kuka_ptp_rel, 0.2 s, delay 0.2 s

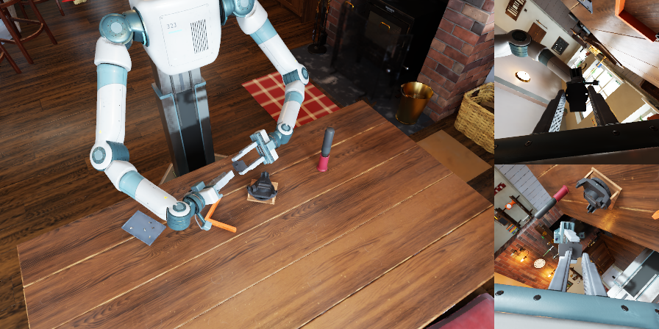R joints 45 28 -48 67 -56 93 49, 564 -84 231, -45 86 -25, -62 -50 -60, 22. L joints 18 33 -49 100 141 -27 123, 535 -18 221, 31 -95 9, 65 14 -75, 47. Torso joints 834. Base. Camera 1318 -409 1220, -58 31 -75, 49 87 -2

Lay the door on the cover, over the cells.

L: PTP_REL {A1 0.18, A2 -0.11, A3 -0.10, A4 -0.13, A5 -0.01, A6 0.06, A7 0.06}
L: GRIP(36.8)
